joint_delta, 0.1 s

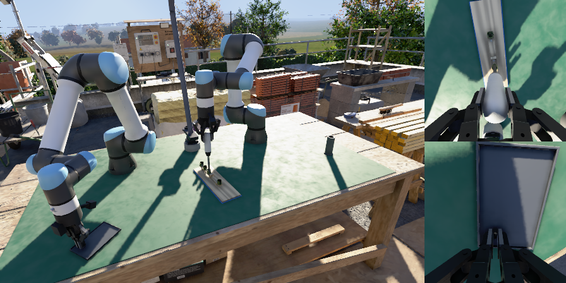R joints -31 22 115 137 90 13, 578 -573 31, -1 0 -100, 70 72 0, 6. L joints 41 3 106 110 90 41, 346 -8 223, 2 -2 -100, 0 -100 2, 32. Camera 1313 -317 676, -85 29 -43, 35 94 -5

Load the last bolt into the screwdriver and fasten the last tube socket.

R499500502502500499515 L500499499499500500490
